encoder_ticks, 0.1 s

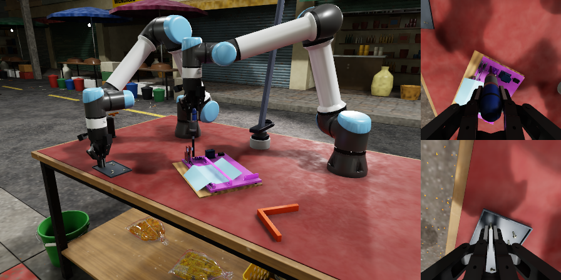R joints -12 25 110 135 90 61, 630 -404 29, 0 0 -100, -96 -29 0, 6. L joints 48 19 87 107 89 -45, 370 -130 215, 0 -1 -100, -100 6 0, 29. Camera 1262 600 482, -77 -55 -31, -58 81 0
1910,2332,3305,3589,3069,2743,6,2596,2264,3042,3264,3066,1533,29

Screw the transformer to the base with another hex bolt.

1910,2332,3305,3589,3069,2743,0,2596,2266,3043,3266,3066,1532,0
